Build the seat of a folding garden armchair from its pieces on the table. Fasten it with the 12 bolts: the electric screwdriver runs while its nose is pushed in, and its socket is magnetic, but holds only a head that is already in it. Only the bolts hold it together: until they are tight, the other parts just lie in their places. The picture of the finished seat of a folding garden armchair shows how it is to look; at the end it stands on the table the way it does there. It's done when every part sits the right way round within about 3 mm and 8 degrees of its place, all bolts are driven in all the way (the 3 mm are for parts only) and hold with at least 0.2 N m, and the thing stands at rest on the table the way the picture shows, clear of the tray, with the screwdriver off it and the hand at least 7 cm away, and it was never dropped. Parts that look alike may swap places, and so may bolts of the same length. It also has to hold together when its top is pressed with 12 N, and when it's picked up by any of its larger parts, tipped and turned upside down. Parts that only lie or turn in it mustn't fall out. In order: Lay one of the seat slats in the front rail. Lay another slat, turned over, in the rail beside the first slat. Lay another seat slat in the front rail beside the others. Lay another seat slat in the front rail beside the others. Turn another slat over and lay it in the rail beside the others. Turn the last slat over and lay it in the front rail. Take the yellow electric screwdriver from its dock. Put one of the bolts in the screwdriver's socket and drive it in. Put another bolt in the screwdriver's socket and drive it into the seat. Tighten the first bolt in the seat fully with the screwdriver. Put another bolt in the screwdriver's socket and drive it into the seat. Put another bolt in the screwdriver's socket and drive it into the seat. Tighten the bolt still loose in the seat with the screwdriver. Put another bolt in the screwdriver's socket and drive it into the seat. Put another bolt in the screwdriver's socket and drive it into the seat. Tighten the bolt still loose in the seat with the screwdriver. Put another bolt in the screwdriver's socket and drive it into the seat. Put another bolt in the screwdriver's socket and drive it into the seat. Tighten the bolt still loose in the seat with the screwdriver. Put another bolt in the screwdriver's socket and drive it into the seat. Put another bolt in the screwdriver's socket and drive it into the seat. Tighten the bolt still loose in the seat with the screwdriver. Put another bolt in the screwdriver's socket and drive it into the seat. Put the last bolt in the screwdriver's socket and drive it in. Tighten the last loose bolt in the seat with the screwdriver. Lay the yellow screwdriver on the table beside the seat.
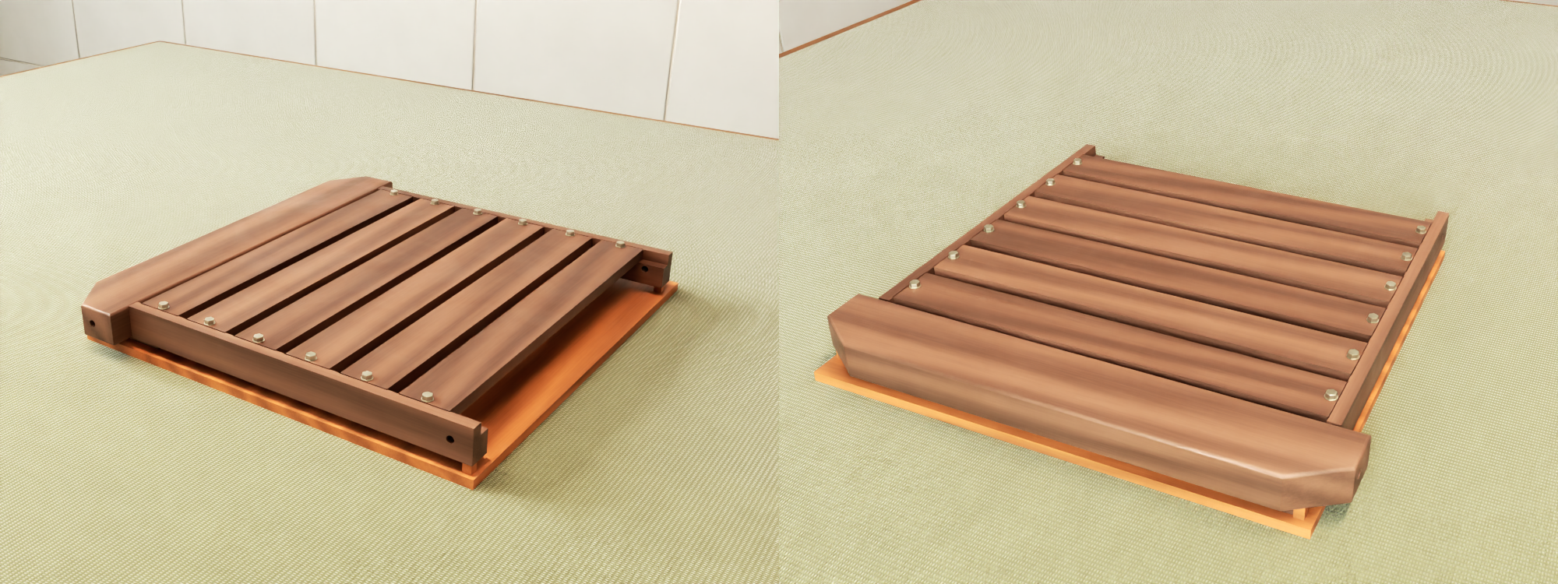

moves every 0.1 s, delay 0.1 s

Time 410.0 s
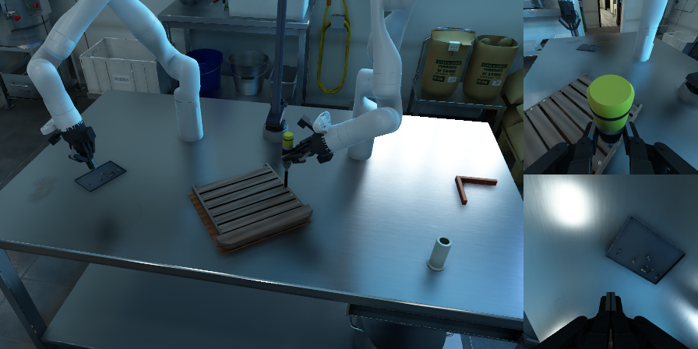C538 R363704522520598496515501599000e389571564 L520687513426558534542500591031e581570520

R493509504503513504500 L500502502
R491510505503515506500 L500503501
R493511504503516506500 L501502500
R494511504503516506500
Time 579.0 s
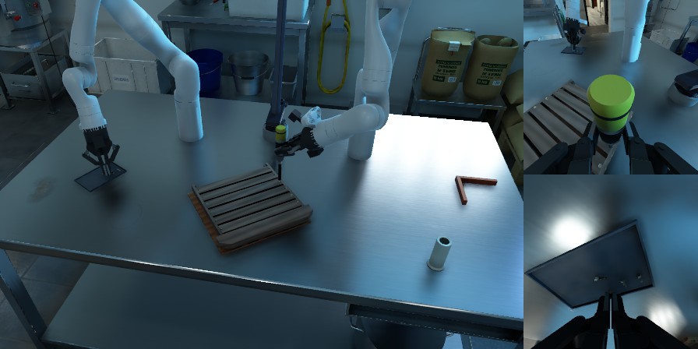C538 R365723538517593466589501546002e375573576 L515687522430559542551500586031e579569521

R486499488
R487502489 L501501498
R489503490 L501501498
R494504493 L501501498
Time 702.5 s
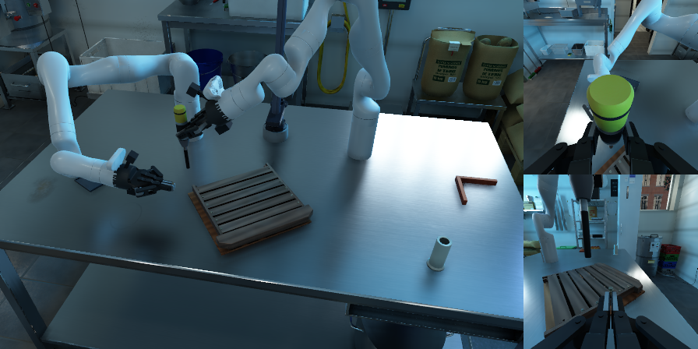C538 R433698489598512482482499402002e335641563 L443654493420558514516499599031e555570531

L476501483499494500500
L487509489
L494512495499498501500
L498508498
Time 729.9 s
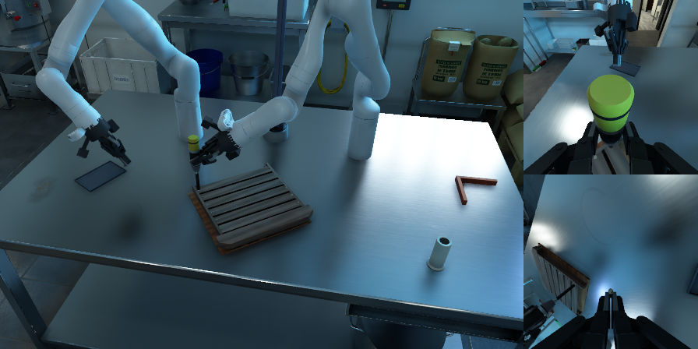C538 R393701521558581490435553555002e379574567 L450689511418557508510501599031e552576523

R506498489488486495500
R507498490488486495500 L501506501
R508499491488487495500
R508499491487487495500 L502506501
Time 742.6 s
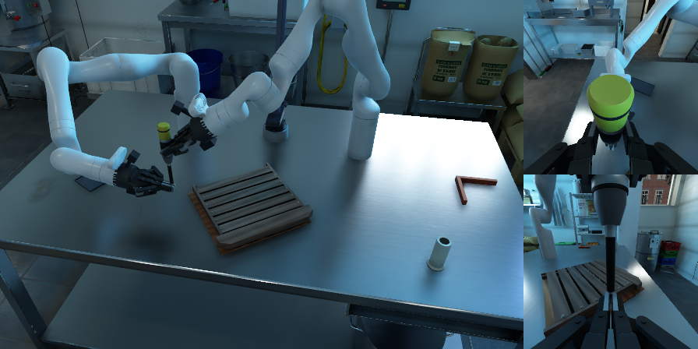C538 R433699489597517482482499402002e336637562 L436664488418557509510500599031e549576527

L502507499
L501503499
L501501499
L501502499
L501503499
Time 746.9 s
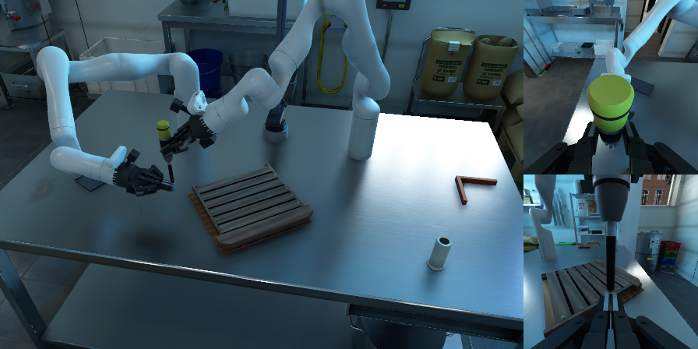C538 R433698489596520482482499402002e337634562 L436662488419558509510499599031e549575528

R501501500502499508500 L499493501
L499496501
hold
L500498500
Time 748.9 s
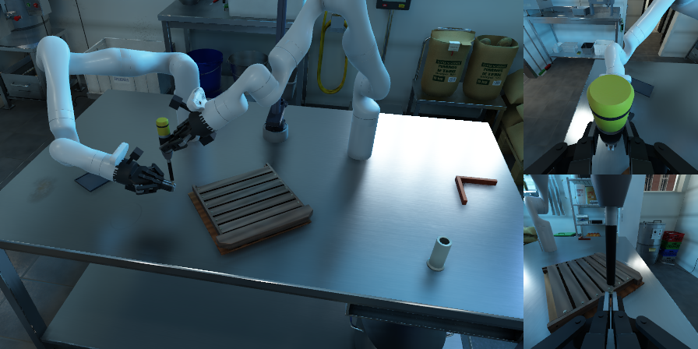C538 R434698489595527483483499402002e339628561 L436660488419558509510500599031e549574529

L501506499
L501505499
L500503500
L500502501
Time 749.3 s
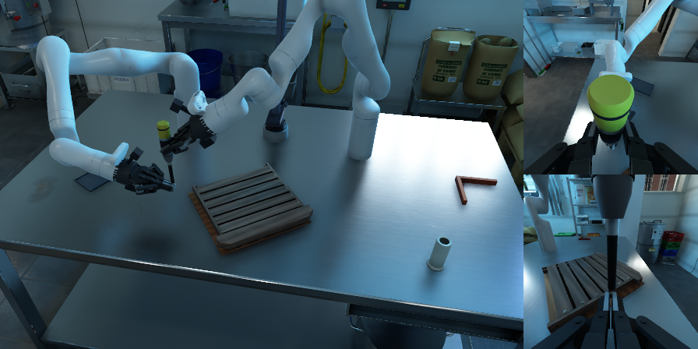C538 R434698489595527483483499402002e339628561 L436663488419558509510499599031e549575528

L501502501
L501502500
L501502500
L500502500
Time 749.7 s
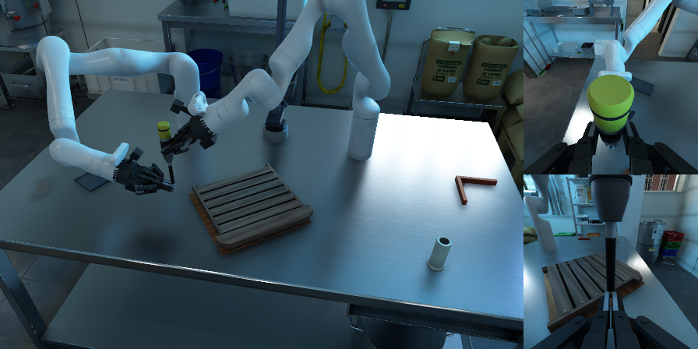C538 R434699489595527483483499402002e339628561 L436663488419558509510500599031e549575527

L499502501
L498502501
hold
hold
hold
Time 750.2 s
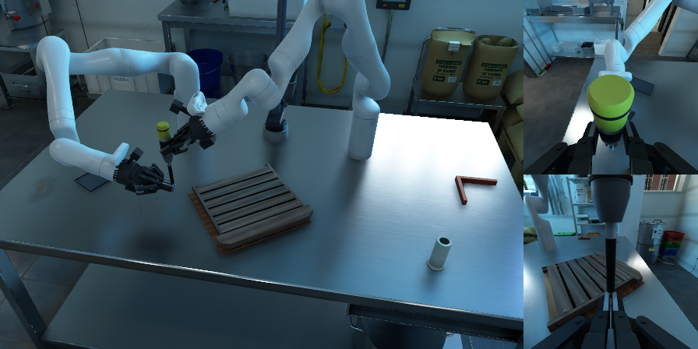C538 R433699489595527483483499402002e339628561 L436664488419558509510500599031e548575527

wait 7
L500503501
L501506501
L501507501
L501508501
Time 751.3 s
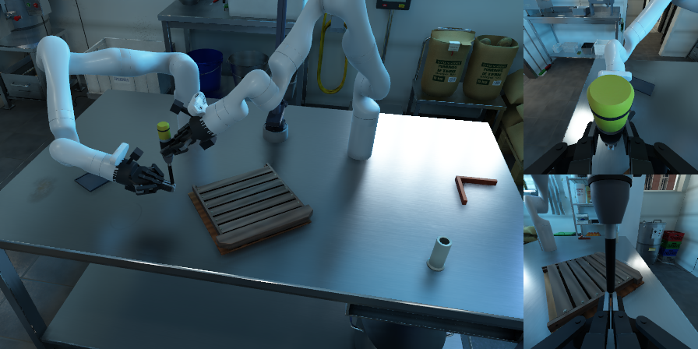C538 R433699489595527483483499402002e339628561 L436664488419558508510500599031e549575527

L502508501
L502508501
L501508500
L501507500
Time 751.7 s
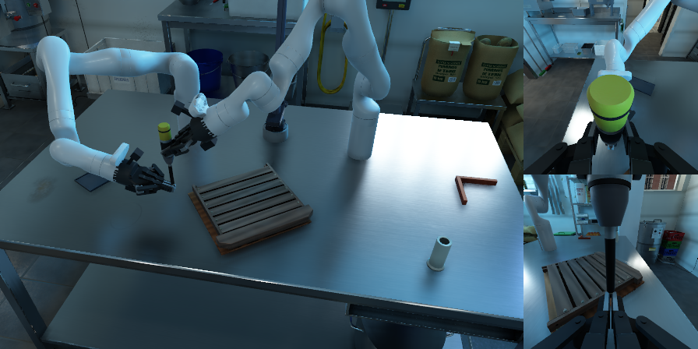C538 R434699489595528483483499402002e339628561 L436665488419557508510500599031e549576527

L501505500
L501501500
L500500500
L499500500
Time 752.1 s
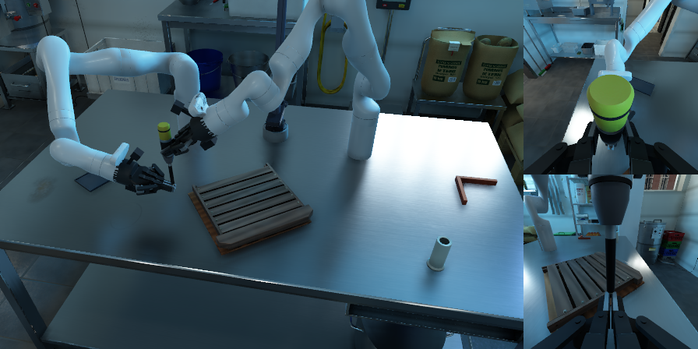C538 R434699489595527483483499402002e339628561 L436664488419558509510500599031e549575527

hold
R500499500
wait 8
L500503500
L501505500
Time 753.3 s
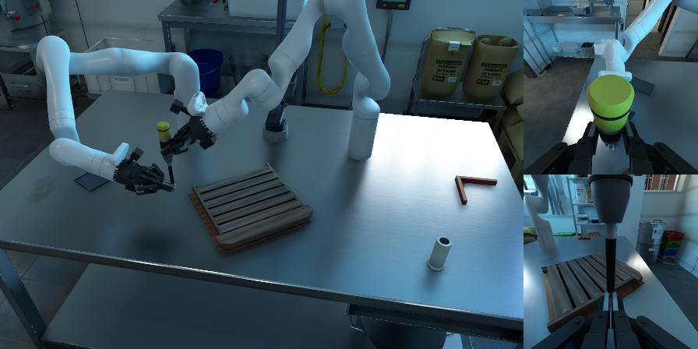C538 R434699489595527483483499402002e339628561 L436664488419558509510500599031e549575527

L501507501
L502510501
L502510501
L502510500
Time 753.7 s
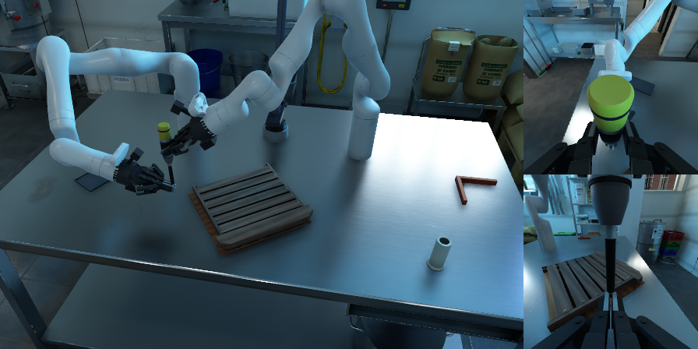C538 R434699489595527483483499402002e339628561 L436665488419557508510500599031e549576527

L501509499
hold
L501506500
L501502500
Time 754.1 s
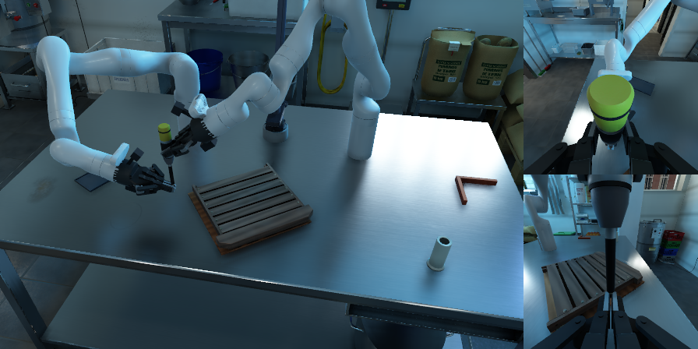C538 R434699489595528483483499402002e339628561 L436665488419557509510500599031e549576526

L501500500
L500501500
hold
hold
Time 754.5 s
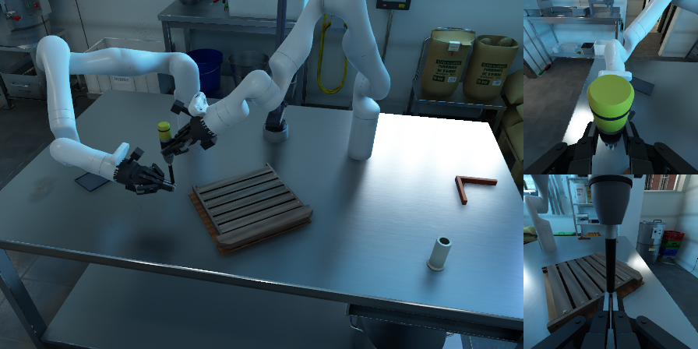C538 R434699489595527483483499402002e339628561 L436664488419558509510500599031e549575527

L501503500
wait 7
L501502500
L500499500
L500497500
L499495500
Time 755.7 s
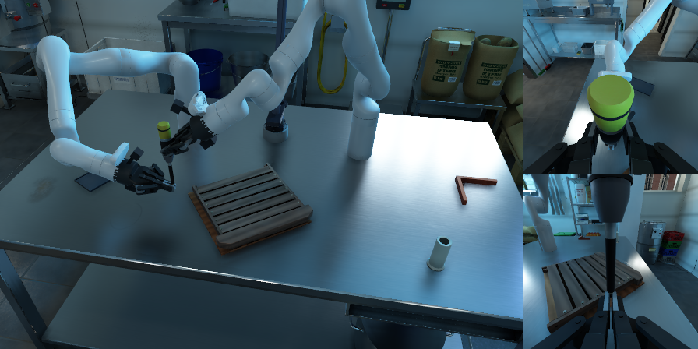C538 R434698489595527483483499402002e339628561 L436663488419558509510499599031e549575527

R499500500500500502500 L499494499
R499500500501501507500 L499492499
R499500501502501510500 L499492500
L499493501
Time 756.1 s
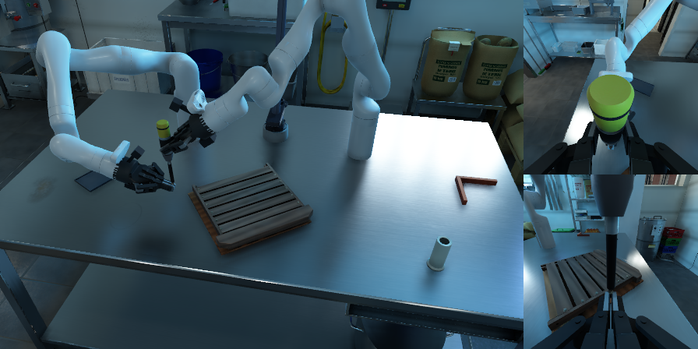C538 R434698489592535483482499402002e342621561 L436661488419558509510499599031e549575528

hold
R500501501
hold
hold
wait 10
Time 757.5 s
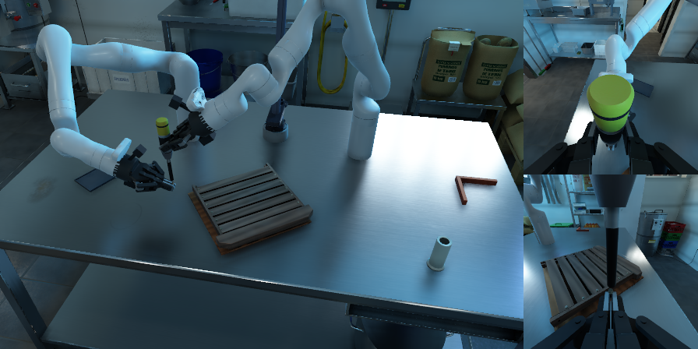C538 R433698489592536483482499402002e342620562 L436660488419558509510499599031e549574529

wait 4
L501501500
L502503501
L502505501
L501505500
L501504499
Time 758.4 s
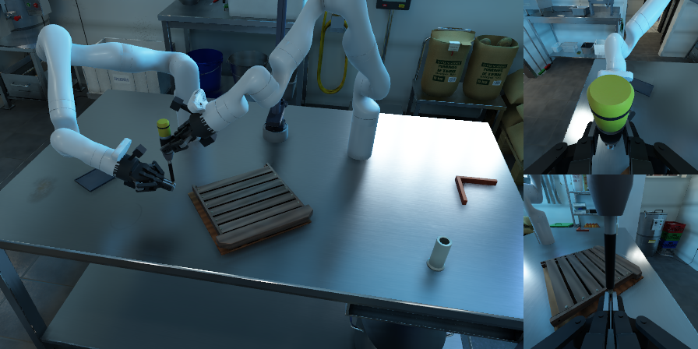C538 R433698489592536483482499402002e342620562 L436662488419558509510499599031e549575528

L500502499
L500501500
L500502501
L500503501
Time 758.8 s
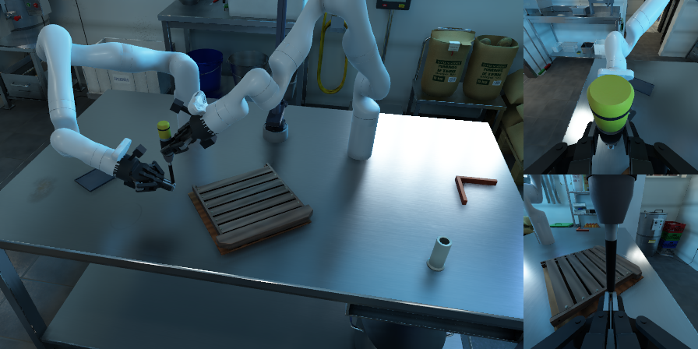C538 R433698489592536483482499402002e342620562 L436663488419558509510500599031e549575528

hold
L499502500
L499502501
L498502501
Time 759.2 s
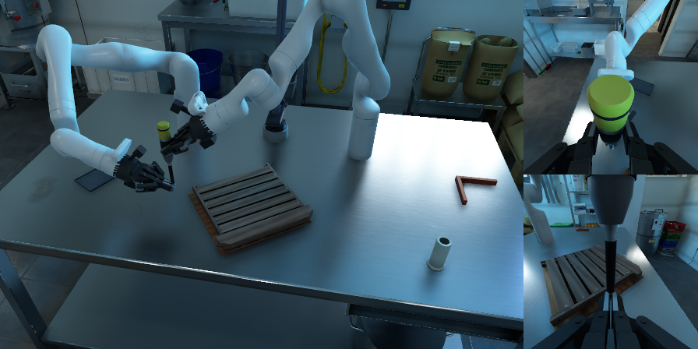C538 R433698489591536483482499402002e342620561 L436663488419558509510500599031e549575527

hold
hold
hold
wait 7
L500503501
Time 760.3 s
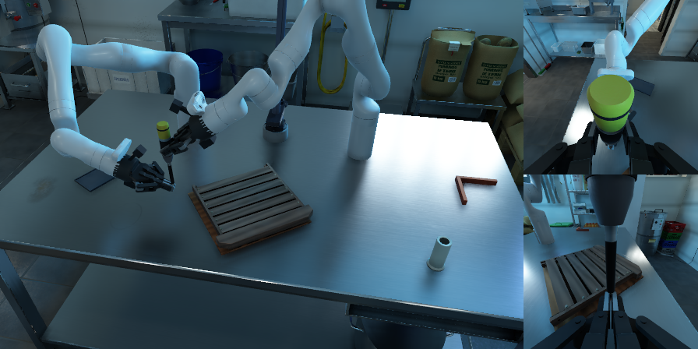C538 R433698489591537483482499402002e342620561 L436663488419558508510500599031e548575528

L501504501
L501506501
L501508500e496502499
L501509500
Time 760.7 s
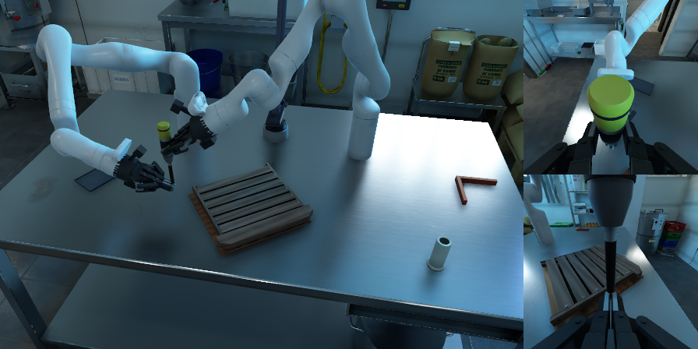C538 R433699489591537483482499402002e342620561 L436664488419558508510500599031e548575528

hold
L501507501
L501507501
L501505500
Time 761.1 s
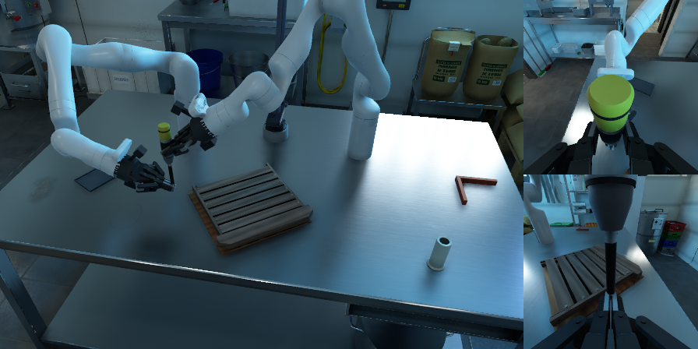C538 R434699489591537483482499402001e342620561 L436665488419557508510500599031e548575527

L501501500
L500499500
L500500500
L500501500
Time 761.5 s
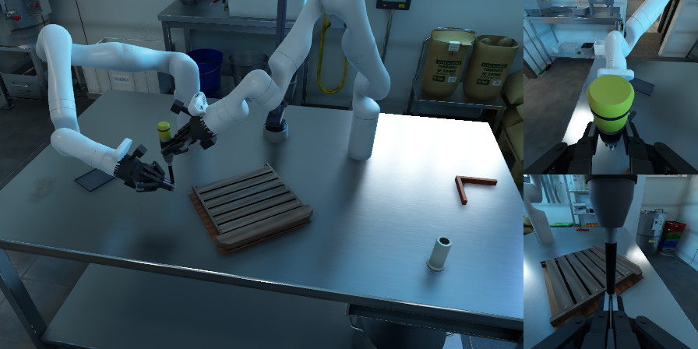C538 R434698489591537483482499402001e342619561 L436664488419558509510500599031e548575528

hold
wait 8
L501502499
L501504499
L501507499
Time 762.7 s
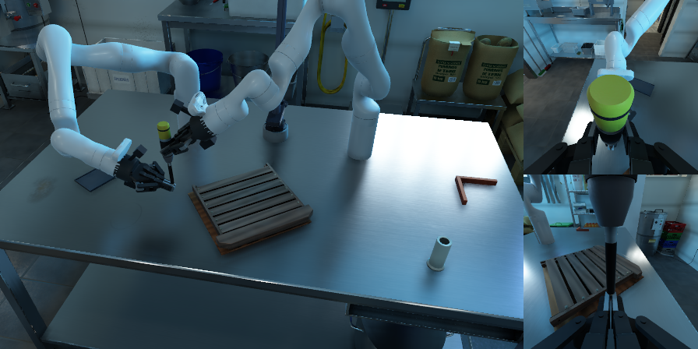C538 R433698489591537483482499402001e342620561 L436664488419558509510500599031e548575528

L502510500
L503510500
L503510500
L503509500
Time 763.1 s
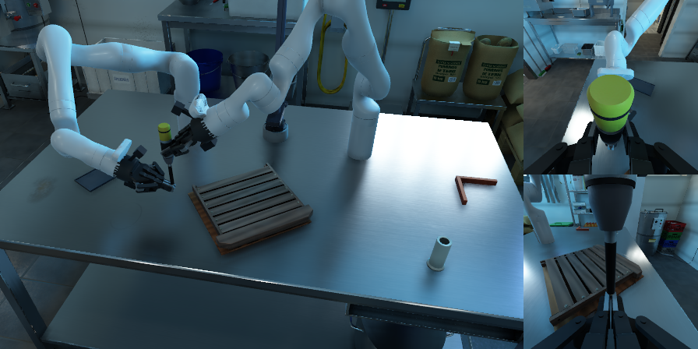C538 R433699489591537483482499402001e342620561 L436665488418557509510500599031e549576527

hold
L502506499
L501502499
L500499499
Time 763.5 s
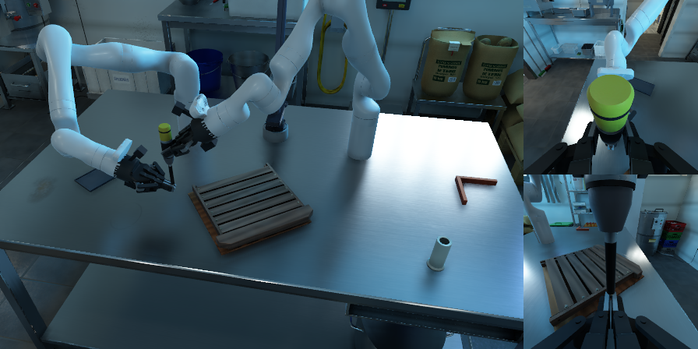C538 R434699489591537483482499402001e342620561 L436665488418557509510500599031e549576527

L500500500
L500501500
hold
hold
hold
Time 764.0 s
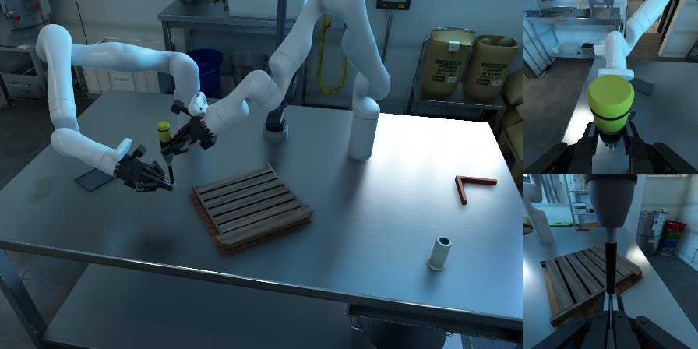C538 R434698489591537483482499402001e342619561 L436664488419557509510500599031e548575528

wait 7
L500500499
L500497499
L500495499
L501493500
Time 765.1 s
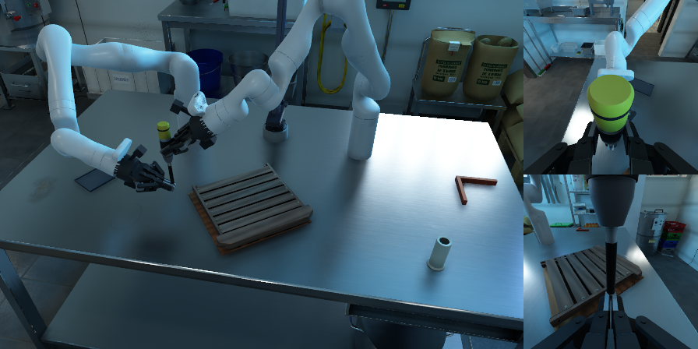C538 R434698489592536483482499402001e342620561 L436663488419558509510499599031e548575528

R499499500500499501500 L500491500
R500499500500499502500 L499490500
L499493500
R501500501501500501500 L500496499
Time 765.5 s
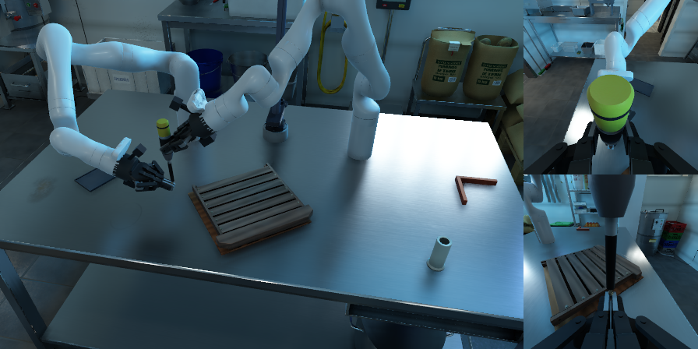C538 R434698489591538483483498402001e343618561 L436661488419558509510499599031e548574529

hold
hold
hold
hold
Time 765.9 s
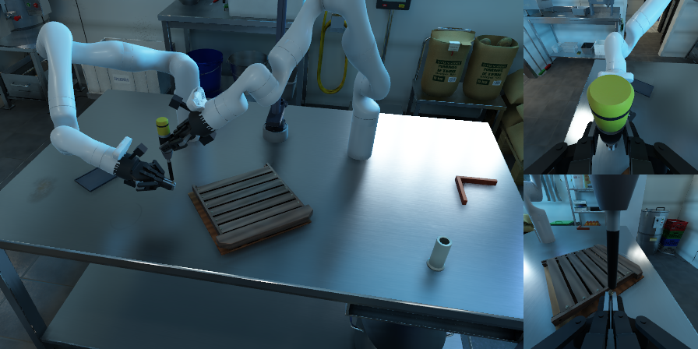C538 R434698489591538484483499402001e343617561 L436660488419558509510499599031e549574529

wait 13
L501501501
L502503501
L502505501
L501505500
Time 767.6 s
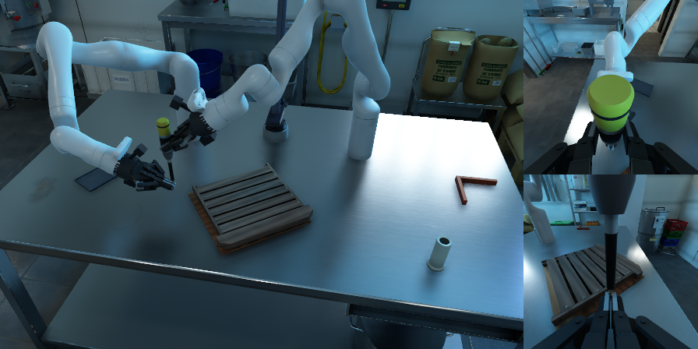C538 R434698489591538484483499402001e343617561 L436661488419558509510500599031e549574529

L500504500
L500502500
L501501500
L501502500
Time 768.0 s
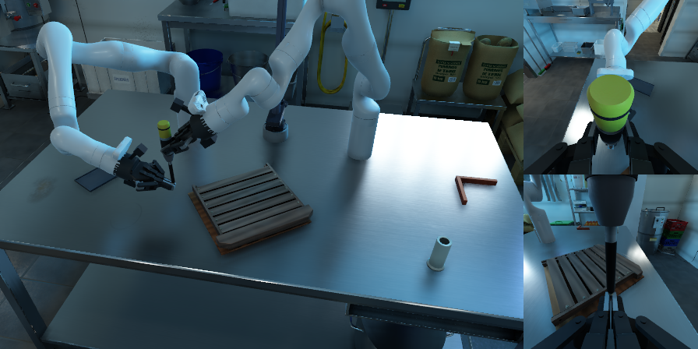C538 R434698489591538484483499402001e343617561 L436663488419558509510499599031e549575528

L500503500
hold
L499503501
R500499500 L498503501
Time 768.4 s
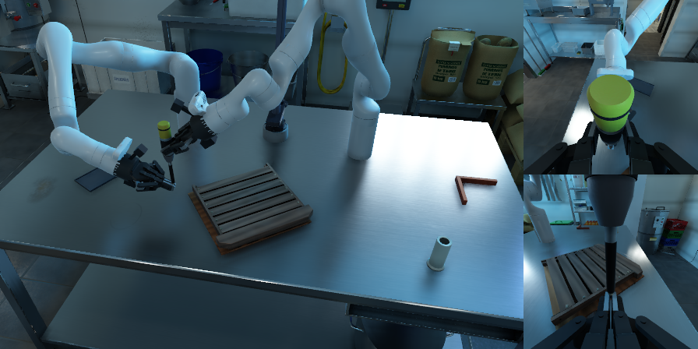C538 R434698489591539484483499402001e343618561 L436663488419558509510499599031e549575528

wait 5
L500502500
hold
hold
hold
hold
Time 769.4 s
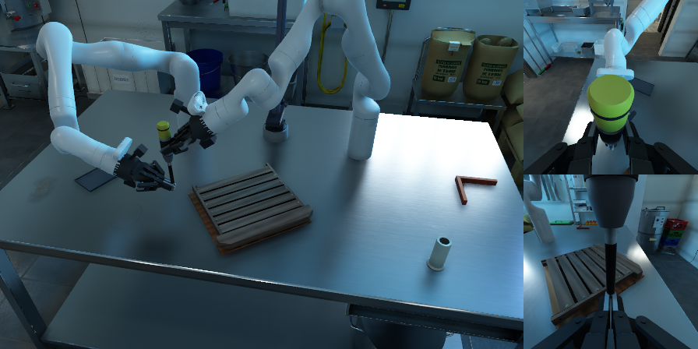C538 R434698489591539484483499402001e343618561 L436663488419558509510500599031e548575528

L501504500
L502506501
L502507501
L501508501
L501508500
